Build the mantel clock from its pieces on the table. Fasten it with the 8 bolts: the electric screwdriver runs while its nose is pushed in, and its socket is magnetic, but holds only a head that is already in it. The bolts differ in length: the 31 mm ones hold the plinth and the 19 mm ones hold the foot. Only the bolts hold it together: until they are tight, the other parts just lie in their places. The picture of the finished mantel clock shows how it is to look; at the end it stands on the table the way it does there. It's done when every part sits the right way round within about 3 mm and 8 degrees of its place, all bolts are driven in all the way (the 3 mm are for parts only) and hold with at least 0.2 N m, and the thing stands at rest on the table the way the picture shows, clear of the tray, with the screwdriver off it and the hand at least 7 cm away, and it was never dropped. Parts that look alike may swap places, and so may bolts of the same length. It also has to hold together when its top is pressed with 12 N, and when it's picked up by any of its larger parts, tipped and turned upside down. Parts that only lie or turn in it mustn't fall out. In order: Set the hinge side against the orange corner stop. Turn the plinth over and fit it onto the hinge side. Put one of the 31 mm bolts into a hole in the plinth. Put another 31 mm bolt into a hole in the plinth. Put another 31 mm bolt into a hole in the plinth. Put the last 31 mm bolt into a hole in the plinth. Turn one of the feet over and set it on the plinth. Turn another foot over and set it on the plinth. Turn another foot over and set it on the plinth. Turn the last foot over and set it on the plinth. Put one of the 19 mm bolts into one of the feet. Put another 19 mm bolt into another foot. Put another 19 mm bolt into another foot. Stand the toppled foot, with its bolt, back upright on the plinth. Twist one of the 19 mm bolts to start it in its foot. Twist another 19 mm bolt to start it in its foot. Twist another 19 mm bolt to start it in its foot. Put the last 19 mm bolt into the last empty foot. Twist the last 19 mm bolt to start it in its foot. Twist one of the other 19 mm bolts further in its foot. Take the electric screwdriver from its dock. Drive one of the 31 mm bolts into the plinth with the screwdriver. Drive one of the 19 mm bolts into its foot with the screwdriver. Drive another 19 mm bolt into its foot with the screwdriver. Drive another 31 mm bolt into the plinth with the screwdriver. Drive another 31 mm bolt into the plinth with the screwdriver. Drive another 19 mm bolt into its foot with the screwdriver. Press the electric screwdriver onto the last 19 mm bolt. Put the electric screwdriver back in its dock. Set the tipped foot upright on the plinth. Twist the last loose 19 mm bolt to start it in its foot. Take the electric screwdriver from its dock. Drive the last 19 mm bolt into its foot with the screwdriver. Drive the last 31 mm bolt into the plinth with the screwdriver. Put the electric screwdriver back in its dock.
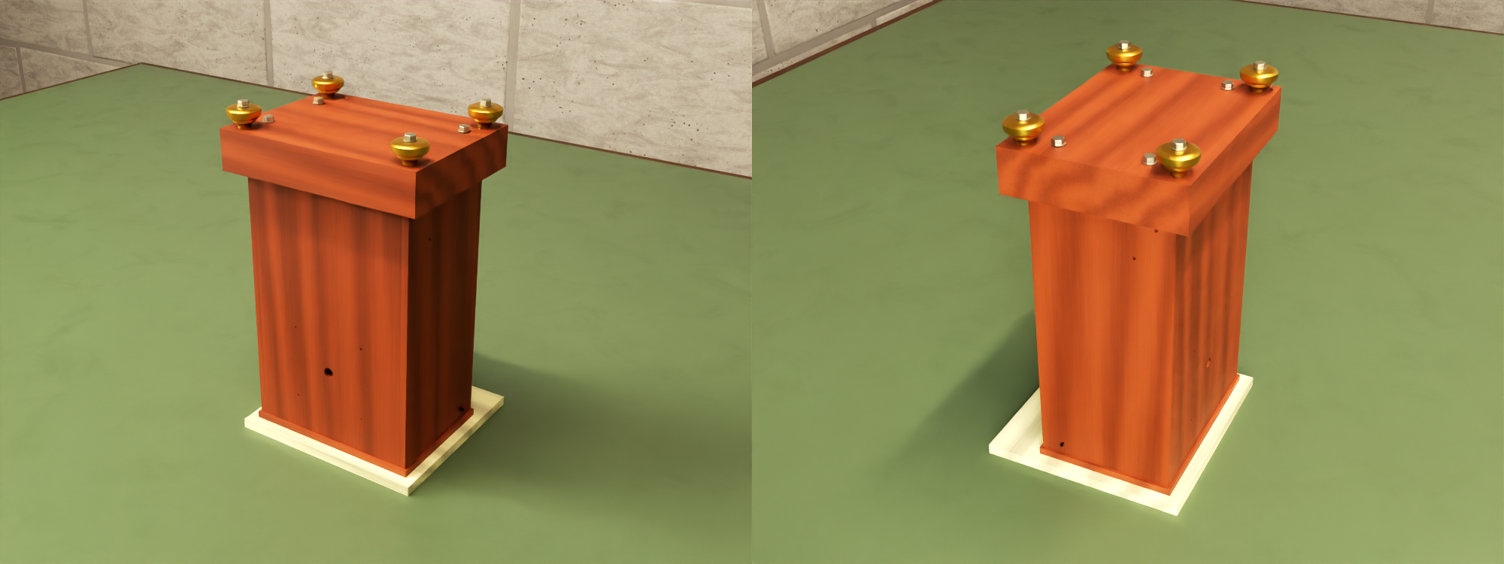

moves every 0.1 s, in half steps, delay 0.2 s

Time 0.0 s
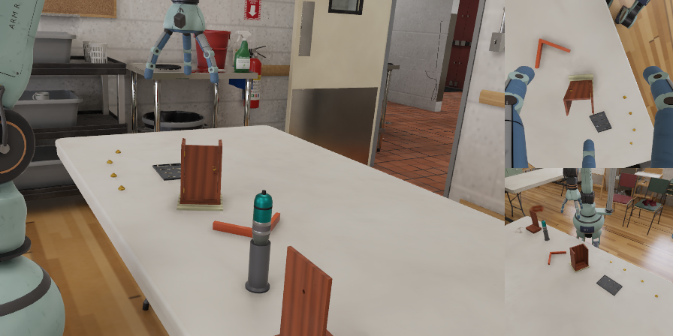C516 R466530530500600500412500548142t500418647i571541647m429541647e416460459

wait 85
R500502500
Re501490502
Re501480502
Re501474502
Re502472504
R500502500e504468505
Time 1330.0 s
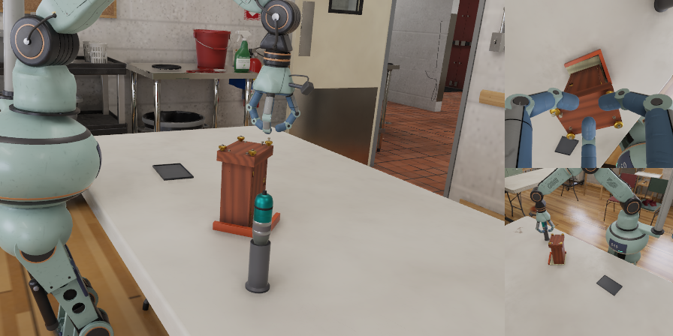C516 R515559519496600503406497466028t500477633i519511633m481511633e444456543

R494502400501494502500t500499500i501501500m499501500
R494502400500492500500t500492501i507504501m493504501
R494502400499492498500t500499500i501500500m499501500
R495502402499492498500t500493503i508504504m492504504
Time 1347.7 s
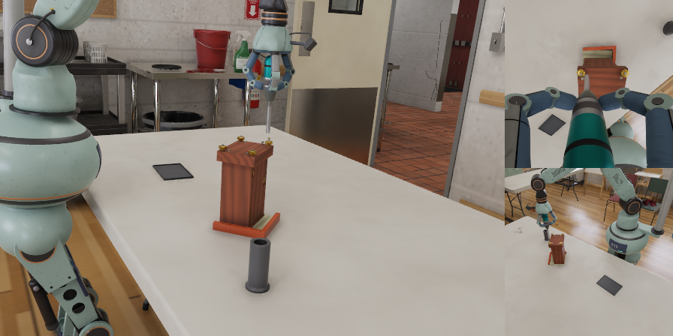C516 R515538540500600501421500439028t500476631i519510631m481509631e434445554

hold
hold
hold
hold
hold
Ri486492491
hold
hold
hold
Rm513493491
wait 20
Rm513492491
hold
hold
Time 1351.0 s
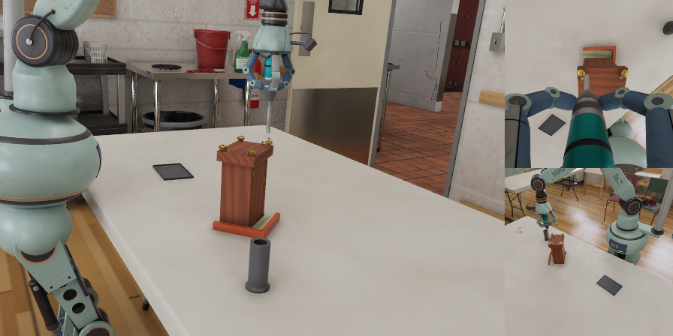C516 R515538540500600501421500439028t500476631i519510631m482509631e434445554

Rm513493491
hold
hold
hold
hold
hold
hold
hold
hold
hold
hold
hold
hold
hold
hold
hold
hold
hold
hold
hold
hold
hold
hold
hold
hold
hold
hold
hold
hold
hold
hold
hold
hold
hold
hold
hold
hold
hold
hold
hold
hold
hold
hold
hold
Ri486491490
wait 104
R502500504
R502500506
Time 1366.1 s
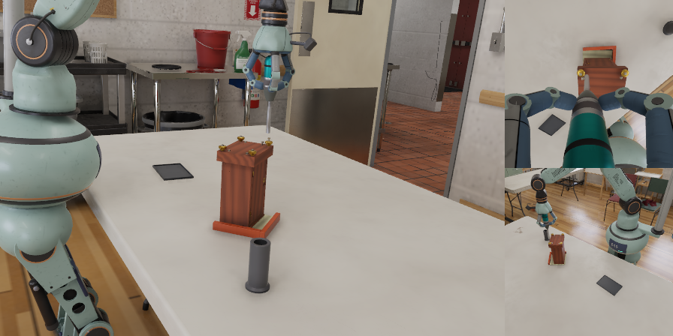C516 R515538540500600501421500439028t500476632i519510631m481509631e434445554

R502500510
R503500512
R503502512
R502502510
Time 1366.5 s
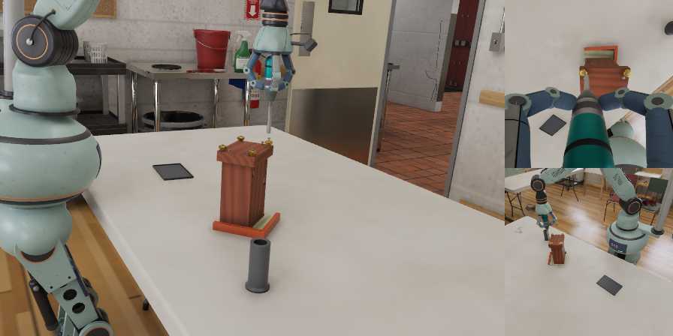C516 R516539542500600501421500439028t500476632i519510631m481509631e435446555

R501502506
R502504504
R501506502
R500506500
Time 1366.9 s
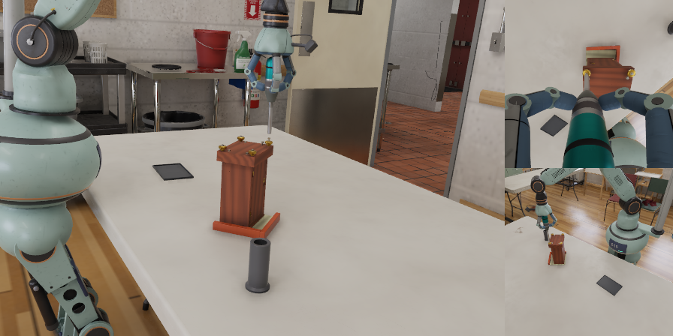C516 R516540544500600501421500439028t500476632i519510631m481509631e436446556

R498506501
R498506501
R500508500
R500508500
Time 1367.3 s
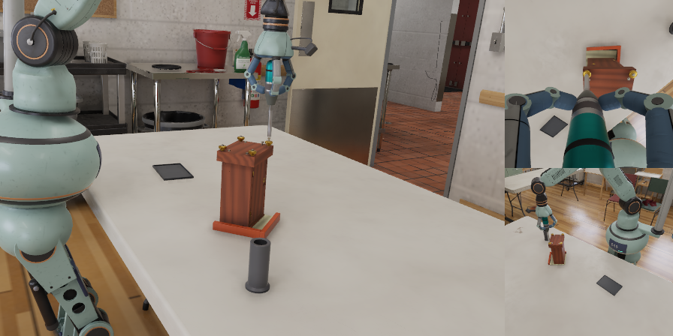C516 R516542544500600501421500439028t500476632i519510631m481509631e436447556

R500510500
R500510500
Rt500510495i485491490m514493491
R500506500m515492491
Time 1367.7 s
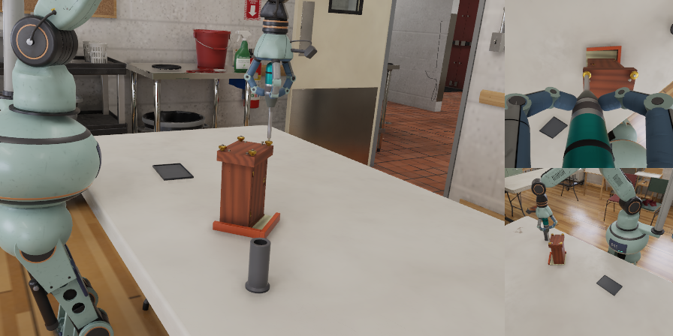C516 R516543544500600501421500439028t500476631i519510631m482509631e436447555

R500506500i484490489
R500506500
hold
R500506500
R500508500m514492491
hold
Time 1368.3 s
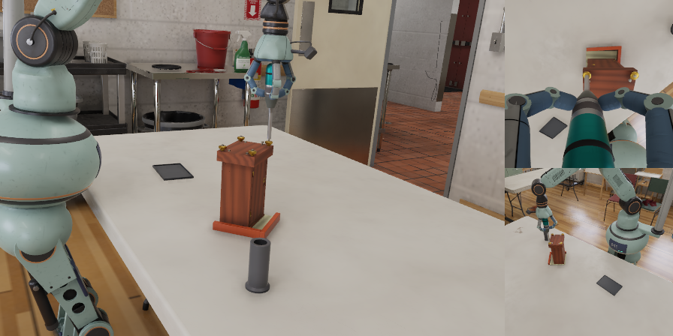C516 R516543544500600501421500439028t500476631i519510631m482509631e437447555

hold
hold
hold
hold
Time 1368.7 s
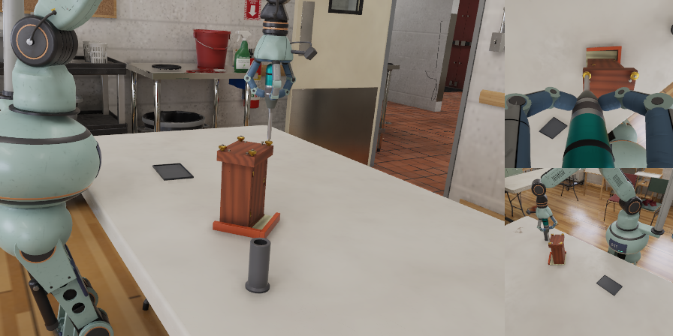C516 R516543544500600501421500439028t500476631i519509631m482509631e437447555

R498508501
hold
Ri485491490
hold
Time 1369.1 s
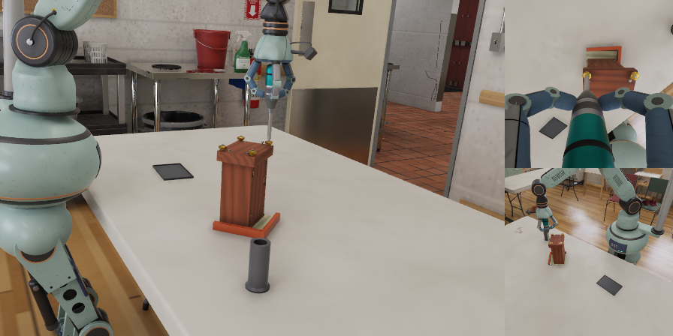C516 R516544544500600501421500439028t500476631i519509631m482509631e437447555

hold
R500508500
hold
hold
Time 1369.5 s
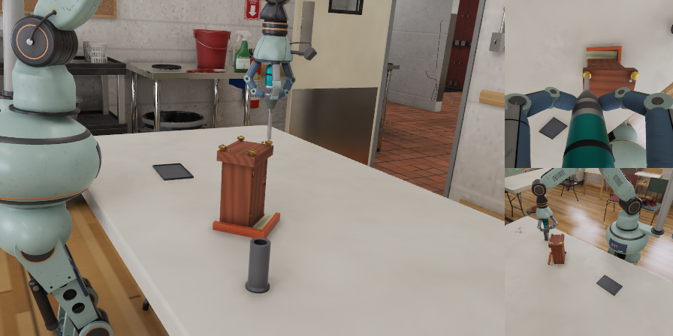C516 R516544544500600501421500439028t500476631i519509631m482509631e437447555

R500506500
hold
R500508500
hold
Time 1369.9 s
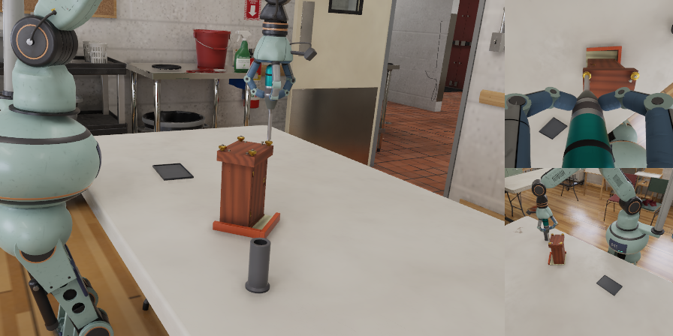C516 R516544544500600501421500439028t500476631i519509631m482509631e437447555

hold
hold
hold
R500508500
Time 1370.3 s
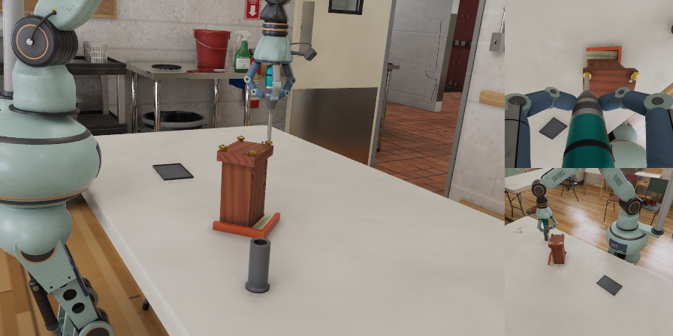C516 R516544544500600501421500439028t500476631i519510631m482509631e437447555

hold
hold
hold
hold
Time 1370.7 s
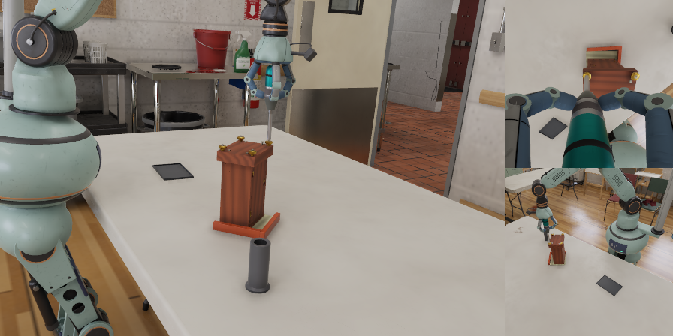C516 R516544544500600501421500439028t500476631i519510631m482509631e437447555

R500508500
hold
hold
hold
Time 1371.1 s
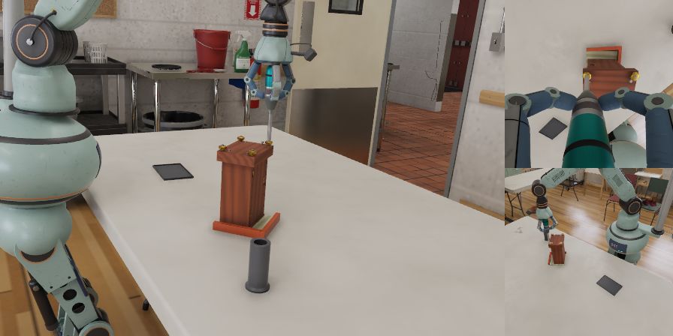C516 R516544544500600501421500439028t500476631i519510631m482509631e437447555

R500508500
hold
hold
hold
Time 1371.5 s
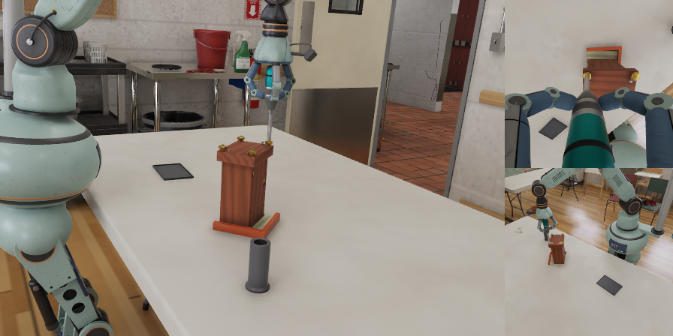C516 R516544544500600501421500439028t500476631i519510631m482509631e437447555

R498508501
hold
R500508500
hold
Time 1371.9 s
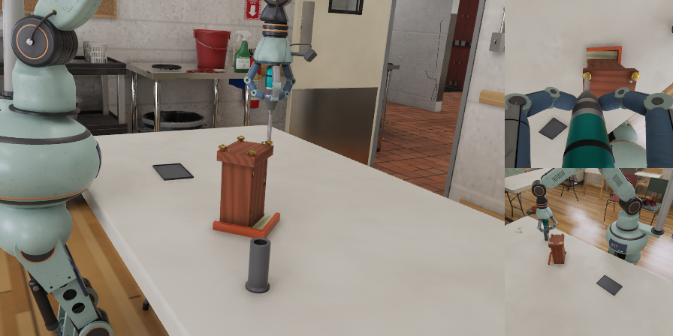C516 R516545544500600501421500439028t500476631i519510631m482509631e437447555

hold
hold
hold
R500508500
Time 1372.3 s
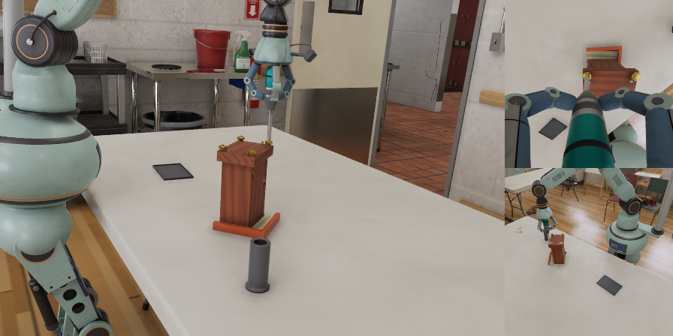C516 R516545544500600501421500439028t500476631i519510631m482509631e437447555

hold
hold
hold
hold
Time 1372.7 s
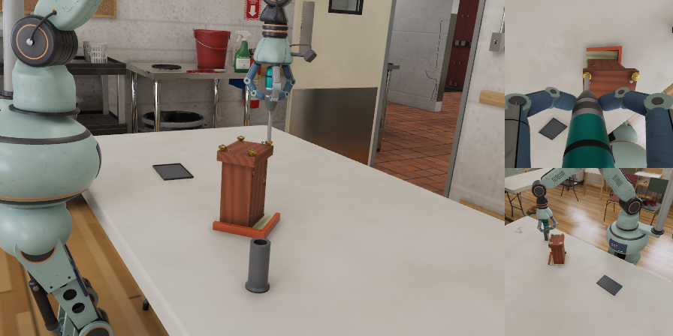C516 R516545544500600501421500439028t500476631i519510631m482509631e437447555

hold
Rm513491491
Ri480498490m508485491
Ri480499490
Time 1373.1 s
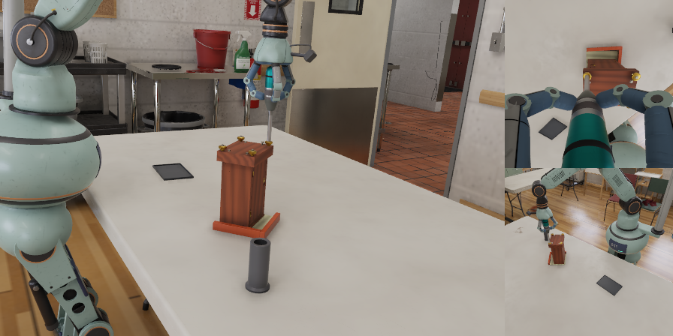C516 R516545544500600501422500438029t500476631i523504630m486514630e437448555

Ri483497490
Ri484496491
R498508501i485495491
R498510501
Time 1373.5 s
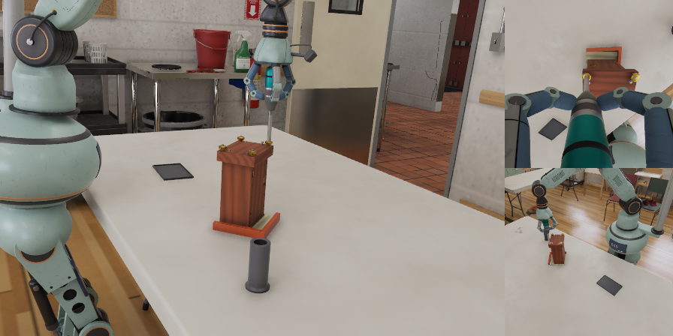C516 R516545544500600500421500438028t500475631i518508630m481510631e437447555

hold
hold
hold
Rm513488490
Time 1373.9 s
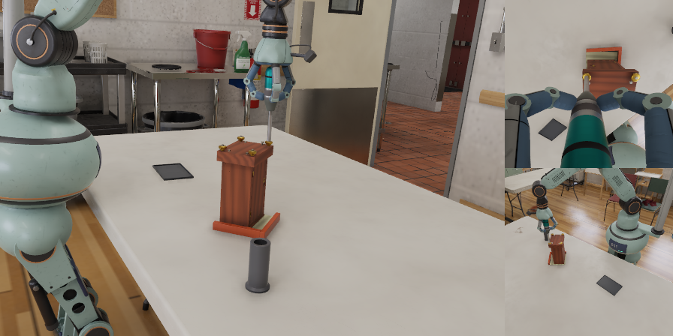C516 R516545544500600500421501439028t500475631i518508630m481510631e437447555

hold
Ri485496491
hold
hold
Rt500510494m513487490
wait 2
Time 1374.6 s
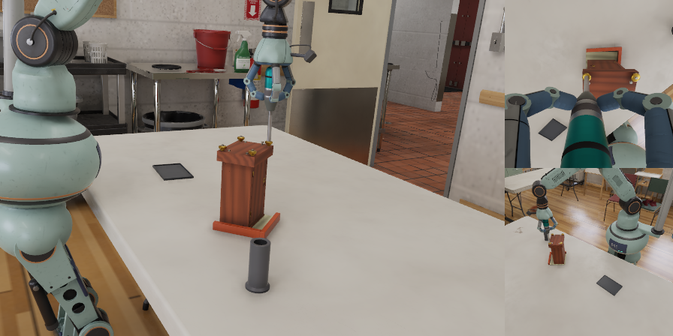C516 R516545544500600500421501439028t500475631i518508630m481509631e437447555

Rt500511494
Ri485496491
hold
hold
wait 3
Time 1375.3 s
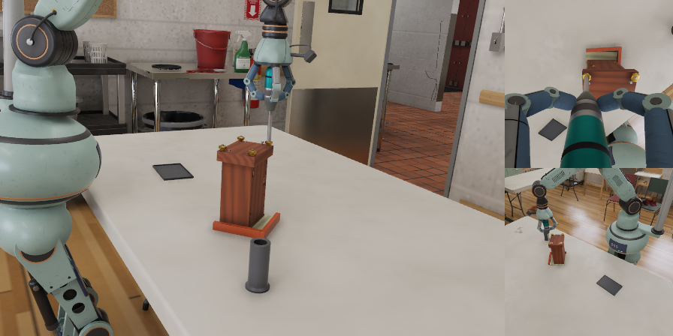C516 R516545544500600500421500439028t500475631i518509630m480509631e437447555

hold
hold
hold
hold
hold
Ri485496492
hold
hold
hold
Rm514487490
hold
hold
Ri486496492
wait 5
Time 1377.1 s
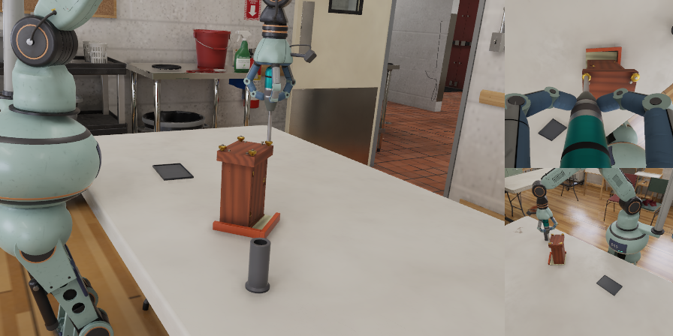C516 R516545544500600500421500439028t500475631i517509630m480509631e437447555

hold
Ri486496493
hold
hold
hold
Ri487496493
hold
hold
hold
Ri487497493
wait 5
R496504502500500500500
R493500503498500496500
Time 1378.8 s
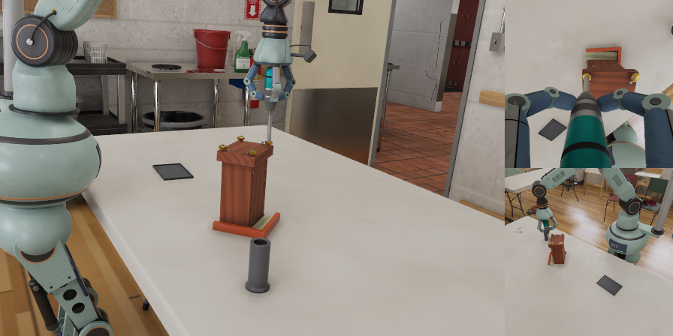C516 R516545544500600500421500439028t500475631i517509631m480508631e437447555

R481502506496500485500
R469506509494500470500i488497494
R463506510491500465500
R463506510491500465500m513486489
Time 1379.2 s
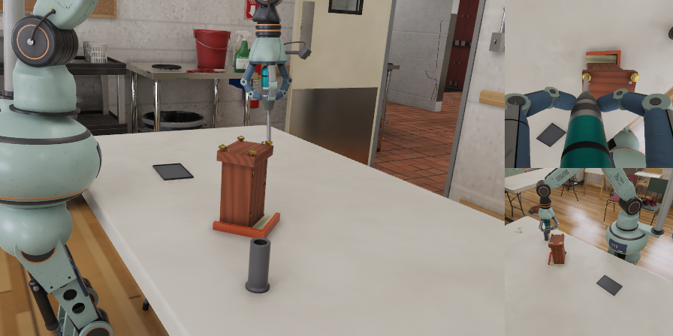C516 R513545545513599496422508438028t500475631i518508631m481509631e429441557

R467508510492500466500m514488490
R471506508492500471500
R479498507496500480500i489496494
R491488504499500492500i490496494m514489489
